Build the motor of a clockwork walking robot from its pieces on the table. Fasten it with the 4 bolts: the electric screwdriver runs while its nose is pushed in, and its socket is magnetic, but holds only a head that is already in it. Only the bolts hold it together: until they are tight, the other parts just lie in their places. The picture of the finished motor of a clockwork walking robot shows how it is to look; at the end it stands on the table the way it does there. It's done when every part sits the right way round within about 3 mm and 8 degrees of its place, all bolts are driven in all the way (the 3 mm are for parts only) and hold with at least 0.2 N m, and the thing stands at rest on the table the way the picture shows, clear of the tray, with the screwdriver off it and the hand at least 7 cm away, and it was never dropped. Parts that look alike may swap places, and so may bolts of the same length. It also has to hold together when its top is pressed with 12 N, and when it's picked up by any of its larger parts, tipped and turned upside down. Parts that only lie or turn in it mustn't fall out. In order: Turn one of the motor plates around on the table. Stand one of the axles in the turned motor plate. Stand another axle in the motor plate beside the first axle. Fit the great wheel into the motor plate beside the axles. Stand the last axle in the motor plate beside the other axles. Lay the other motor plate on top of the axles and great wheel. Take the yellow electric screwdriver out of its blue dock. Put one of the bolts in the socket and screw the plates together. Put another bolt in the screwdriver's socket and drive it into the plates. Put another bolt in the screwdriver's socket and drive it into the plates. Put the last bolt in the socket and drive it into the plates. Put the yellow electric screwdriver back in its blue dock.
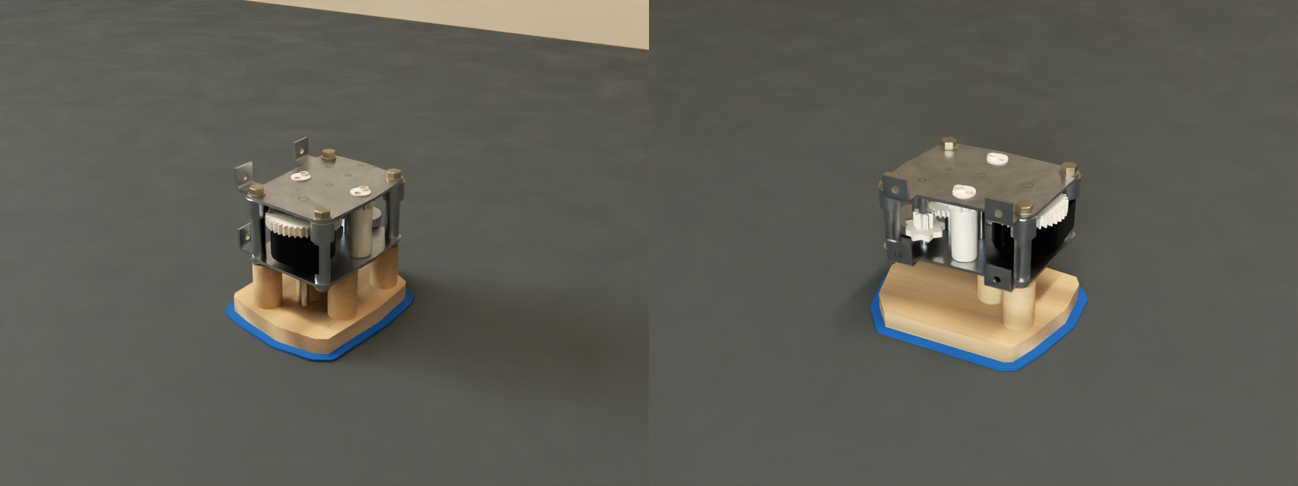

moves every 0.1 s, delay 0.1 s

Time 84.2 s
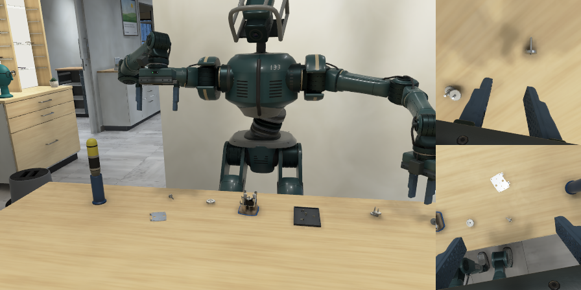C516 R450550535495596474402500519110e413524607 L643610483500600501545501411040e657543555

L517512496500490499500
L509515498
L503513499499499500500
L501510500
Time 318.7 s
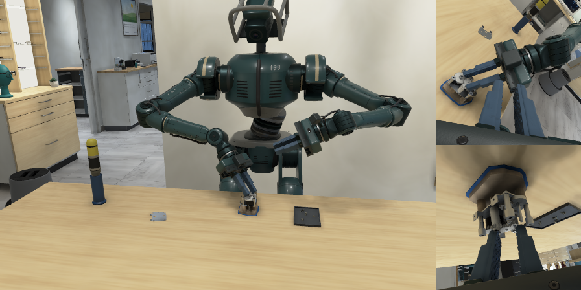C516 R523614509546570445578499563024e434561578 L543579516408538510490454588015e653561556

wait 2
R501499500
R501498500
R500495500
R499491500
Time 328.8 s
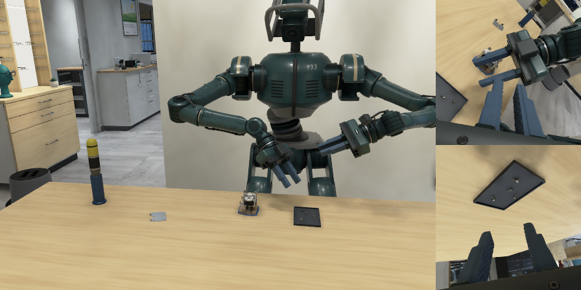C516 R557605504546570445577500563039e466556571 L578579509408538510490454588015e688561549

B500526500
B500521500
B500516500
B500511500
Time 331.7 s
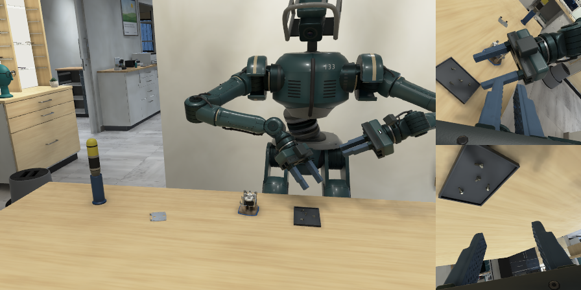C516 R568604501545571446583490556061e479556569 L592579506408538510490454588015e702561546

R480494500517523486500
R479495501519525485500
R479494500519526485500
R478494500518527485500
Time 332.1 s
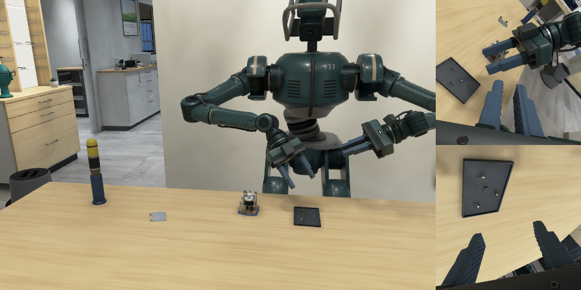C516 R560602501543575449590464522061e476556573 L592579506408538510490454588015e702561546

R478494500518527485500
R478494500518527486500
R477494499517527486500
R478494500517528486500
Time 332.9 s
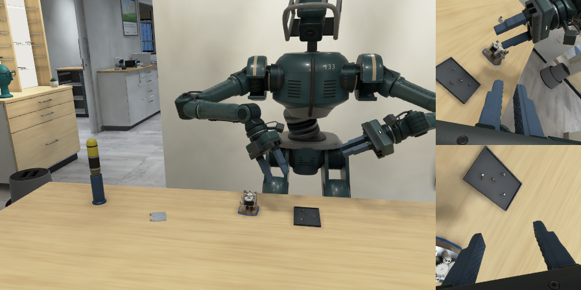C516 R540597502537582457542444429061e470555582 L592579506408538510490454588015e702561546

R479494500516529488500e495493505
R478494500515530488500
R478495500515530489500
R478496500515530489500
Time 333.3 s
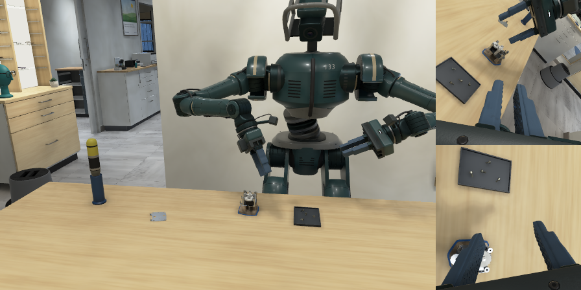C516 R531595503533586461497459409061e468553584 L592579506408538510490454588015e702561546

R478497500515531489500
R478498500514531490500
R479499500514531491500
R478500500514531491500
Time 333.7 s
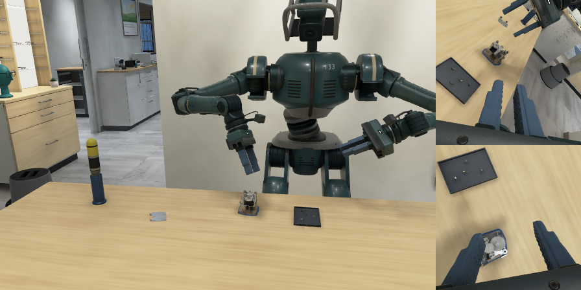C516 R522594503530589465450483415061e467552586 L592579506408538510490454588015e702561546

R478500500513532491500
R478501500513532491500
R478502500513532492500
R478502500512532492500
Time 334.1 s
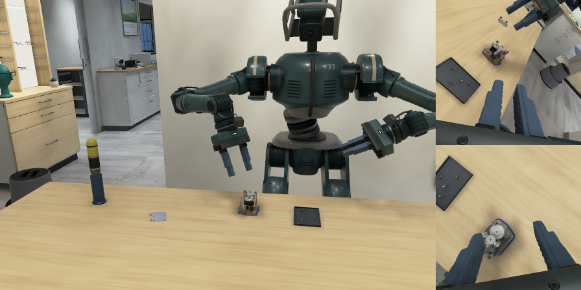C516 R512594503526591469416506446061e466551587 L592579506408538510490454588015e702561546

R478501501511533493500
R479501501512533493500
R479501501512533493500
R478501500511533494500
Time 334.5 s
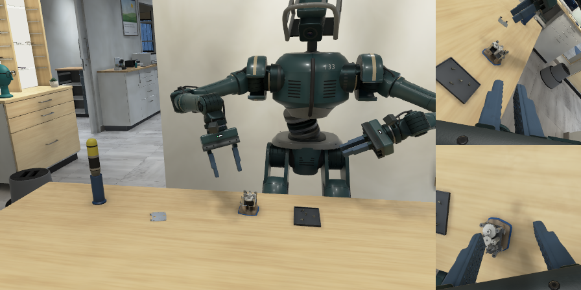C516 R504594503523593473403520488061e466551588 L592579506408538510490454588015e702561546

R477501501510534494500e498494501
R478501500510534494500
R478502500510534495500
R478503500510534496500
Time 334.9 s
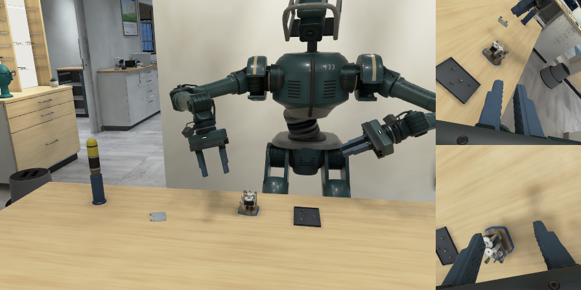C516 R494595503518596477415527545061e465549588 L592579506408538510490454588015e702561546

R478503500510534496500
R479503500509533496500
R485503500506524497500
hold
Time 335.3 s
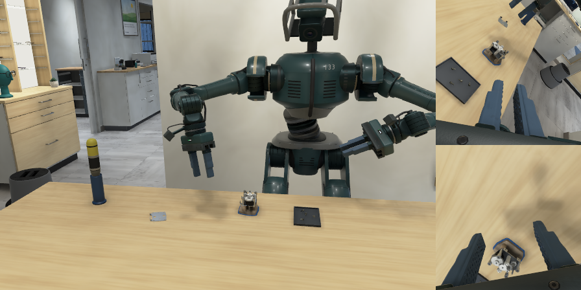C516 R486596503515597482443524579061e466549587 L592579506408538510490454588015e702561546

hold
R500500500500500501500
hold
hold
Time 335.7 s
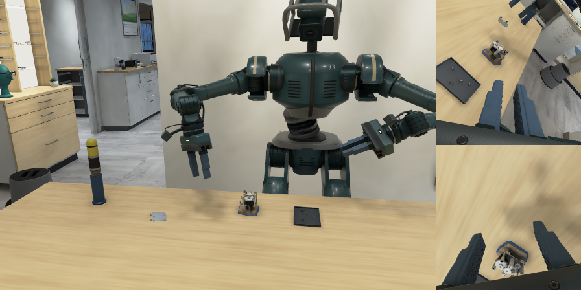C516 R485596503514597482447523582061e466549587 L592579506408538510490454588015e702561546

hold
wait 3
R493502501502510499500
R485505501506524498500
R479508501508533497500
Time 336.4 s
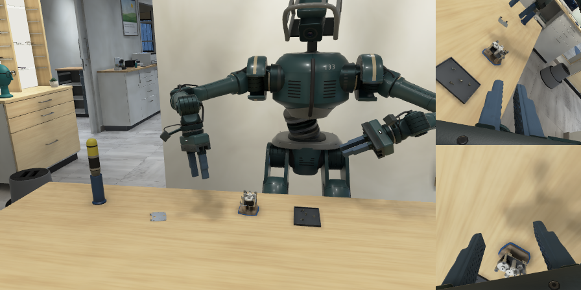C516 R483597503513598482456521587061e466549587 L592579506408538510490454588015e702561546

R478509500507535497500
R478510500507535498500
R478510500507535499500
R478510500507535499500
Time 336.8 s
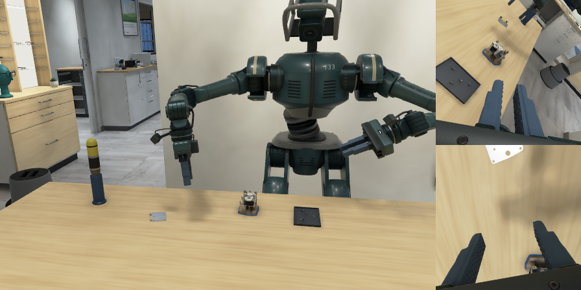C516 R473601503509599488512511599061e467550585 L592579506408538510490454588015e702561546

R477510501506535499500
R477510501505535500500
R478511500505535501500
R479511500505535501500
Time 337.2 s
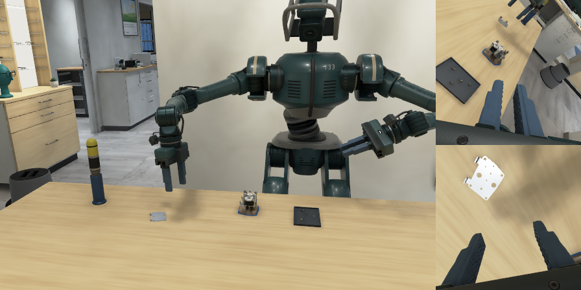C516 R464605504505600492555504583061e468550584 L592579506408538510490454588015e702561546

R478510500505535501500
R479510500504534501500
R480511500504532502500
R483512500503527502500
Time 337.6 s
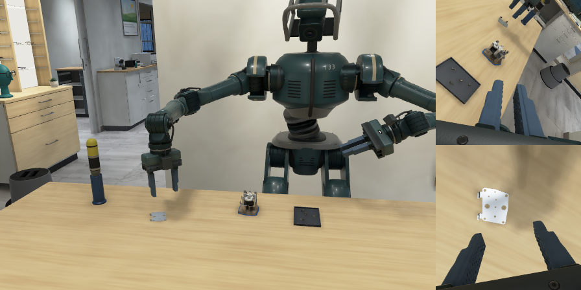C516 R453610504501600499591500541061e471551578 L592579506408538510490454588015e702561546

R487513500502520502500
R492515501501512501500
R497516500500505500500
R499514500500502500500
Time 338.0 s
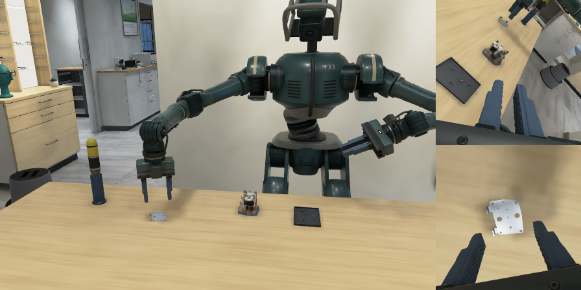C516 R449616504499600501598500521061e473553576 L592579506408538510490454588015e702561546

R500509499
R500505500
hold
hold
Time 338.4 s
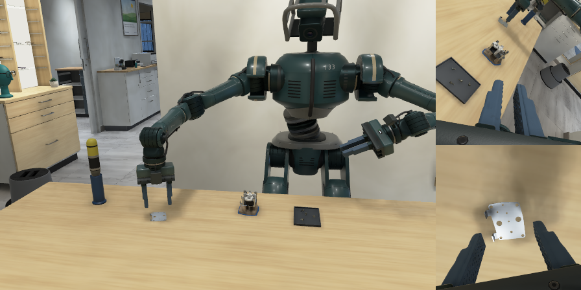C516 R449619504499600501598500520061e474554575 L592579506408538510490454588015e702561546

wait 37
R500501500500500500493
R500504500
R500509500
R500514500
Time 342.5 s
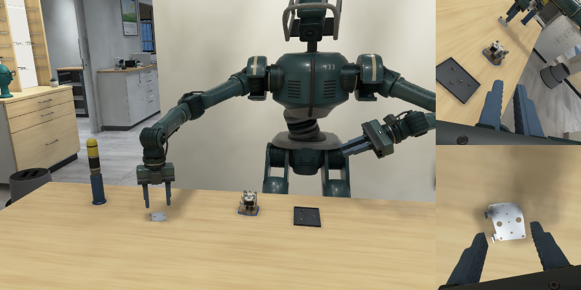C516 R449620504499600501598500521054e474555575 L592579506408538510490454588015e702561546

R501516499
R501515499
R500512500
R500509500
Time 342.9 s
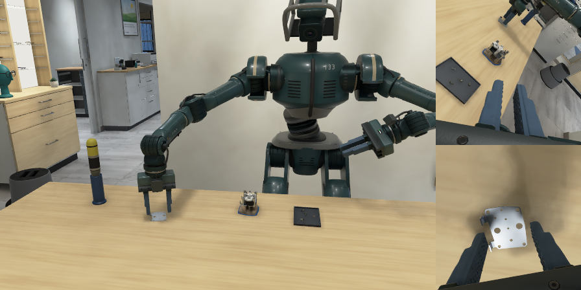C516 R450626504500600501598500521054e476557573 L592579506408538510490454588015e702561546

R500506500
R500504500
hold
hold
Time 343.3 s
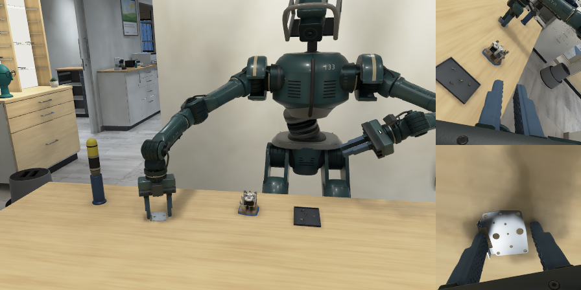C516 R450629504500600501598500521054e477558573 L592579506408538510490454588015e702561546

R499501500500500500460
R499501500500500500460
R500501500500500500460
R500501500500500500460
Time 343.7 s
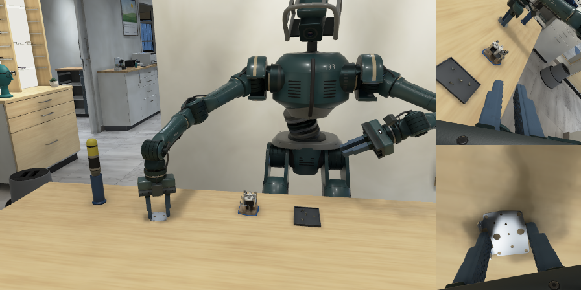C516 R450629504499600500598500521044e477558573 L592579506408538510490454588015e702561546

R500501500500500500490
R500501500500500500490
R500501500500500500490
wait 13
R500500500
R500497500
R500491500
R500484500500499500500
R502482500500494500500
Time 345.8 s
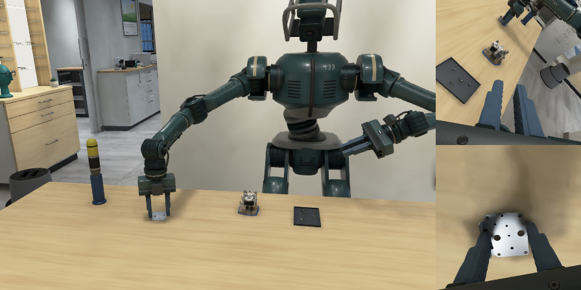C516 R450626504499600501598500521044e476557574 L592579506408538510490454588015e702561546

R506483500500485500500
R509486500500477500500
R512489500500470500500
R515491500500466499500
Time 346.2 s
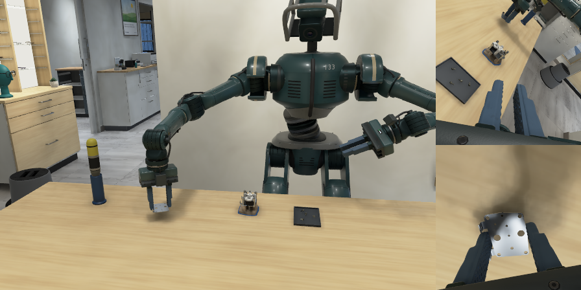C516 R452620504499600500592501540044e474555576 L592579506408538510490454588015e702561546

R515491501500464499500
R515491501500464500500
R515491501500465500500
R515491500500465500500
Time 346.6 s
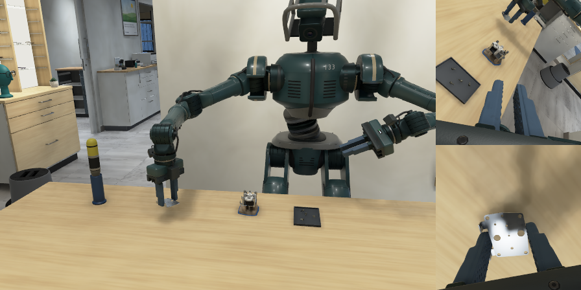C516 R459616504499600500554500584044e471553579 L592579506408538510490454588015e702561546

R515491500500464500500
R515491501500464500500
R515491501500464500500
R515491500500464500500
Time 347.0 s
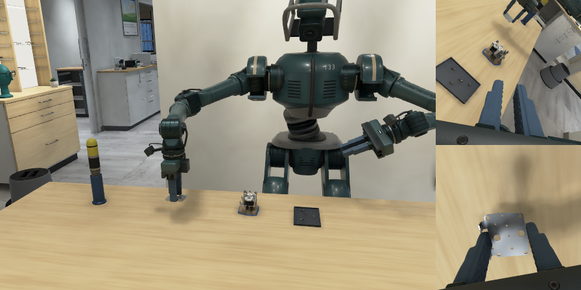C516 R466612504499600500504500600044e470552580 L592579506408538510490454588015e702561546

R515491500500464499500
R515492501500465499500
R515493501500465500500
R515494500500464500500e499494499
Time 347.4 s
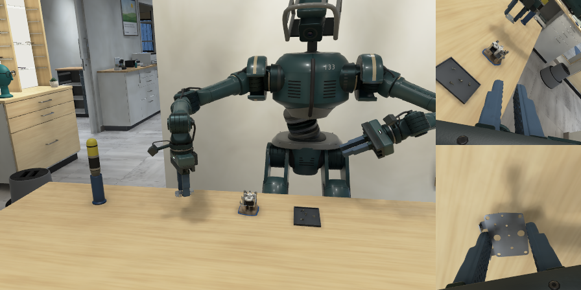C516 R473608505500600500453500588044e470551580 L592579506408538510490454588015e702561546

R515494500500464500500
R515495501500465500500
R515496501500464500500
R515497501500464499500
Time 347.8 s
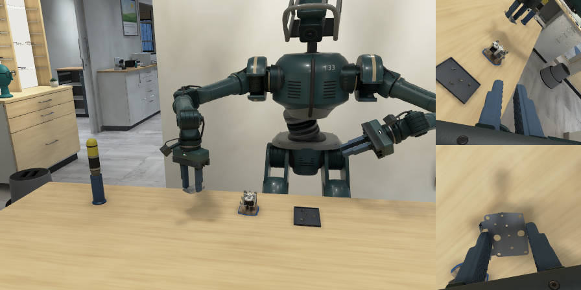C516 R478606505500600500418500558044e470549580 L592579506408538510490454588015e702561546

R515497501500464499500
R515498501500464500500
R515498500500464500500
R515497500500465500500
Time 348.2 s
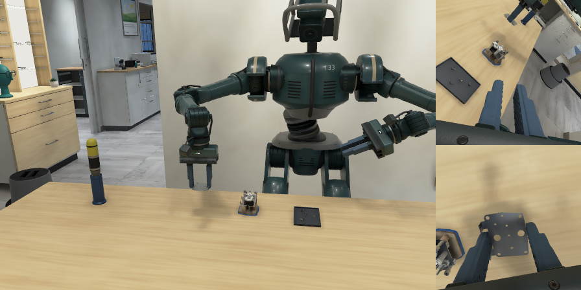C516 R485605506500600500400500501044e470549579 L592579506408538510490454588015e702561546

R515496501500465500500
R515497501500464500500
R515497500500464499500
R515497500500464499500
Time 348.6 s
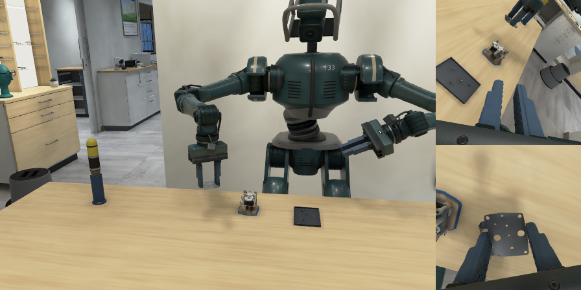C516 R491604506500600500410500456044e471548578 L592579506408538510490454588015e702561546

R515498501500464500500
R515499501500464500500
R515499500500464500500
R515500500500465500500
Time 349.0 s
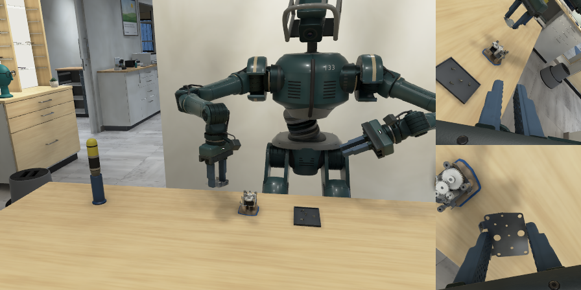C516 R498603506500600500451500413044e472548576 L592579506408538510490454588015e702561546

R515501501500464500500
R515501501500464499500
R515502500500464499500
R515504500500465500500e504497495
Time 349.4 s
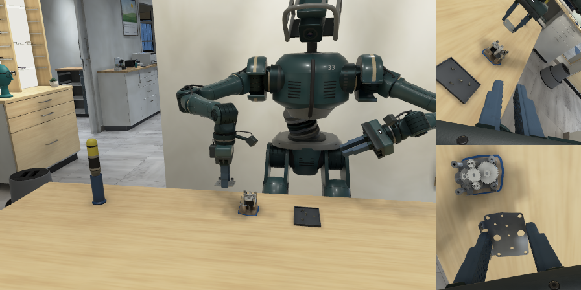C516 R503603506500600500495500400044e473548574 L592579506408538510490454588015e702561546

R515504501500465500500
R515504501500464500500
R515505501500464500500
R515504500500464500500
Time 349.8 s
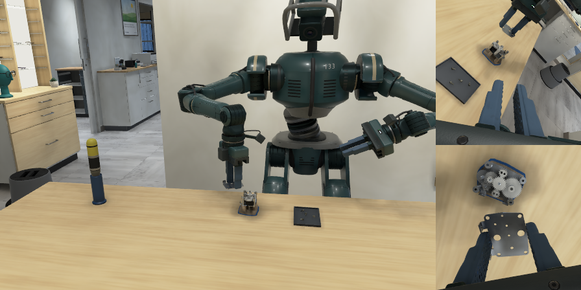C516 R509605506500600501546501411044e475547572 L592579506408538510490454588015e702561546

R515504500500464500500
R515504500500465500500
R514505500500468500500
R510504500500475500500
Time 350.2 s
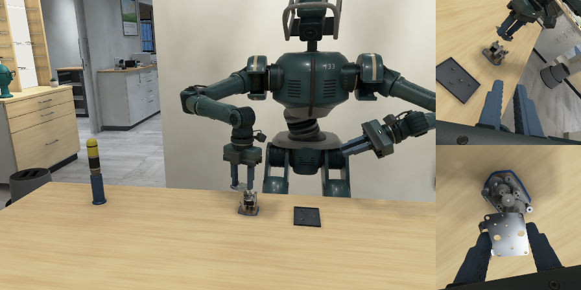C516 R517607506499600501588501452044e477548569 L592579506408538510490454588015e702561546

R505502500500487500500
hold
hold
R500500500500500500500
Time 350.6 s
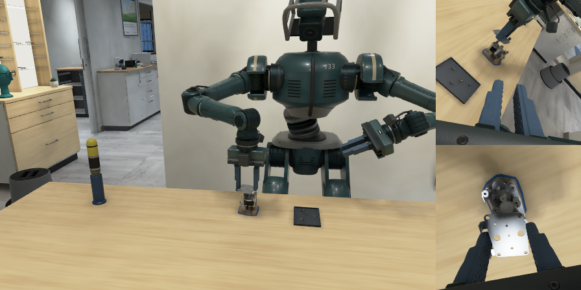C516 R519608506499600501595501468044e478548568 L592579506408538510490454588015e702561546

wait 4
R501501500500497500500
R504503500500491500500
R505506501500489500500
R503507501500493500500
R501507500500497500500
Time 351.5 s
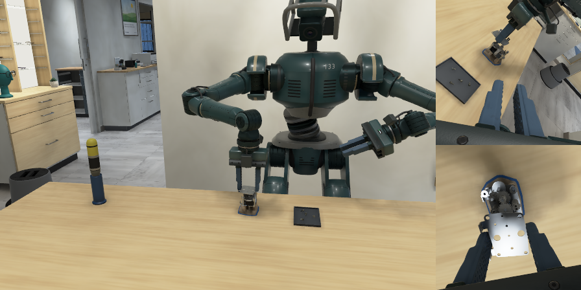C516 R520609506499600501598501478044e478549568 L592579506408538510490454588015e702561546

R500505500
R500503500
hold
hold
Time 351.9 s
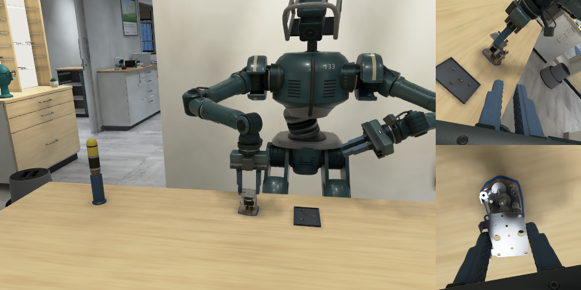C516 R520611506499600500598501481044e479550568 L592579506408538510490454588015e702561546

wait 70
R500500501499500500500
R501501503498500500500
R501501506497499501500
R501502509495499502500
